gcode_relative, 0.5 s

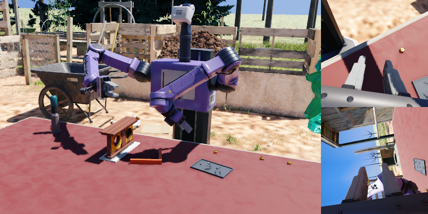R 534 -122 281, 42 91 0, 0 0 -100, 30. L 356 147 105, -59 40 -71, 56 83 0, 36. Base. Camera 1642 650 593, -86 -43 -27, -45 89 2

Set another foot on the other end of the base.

T2 G91 G1 X-9.6 Y53.9 Z-21.3 A-0.3 B0.0 C-19.5 S36.4
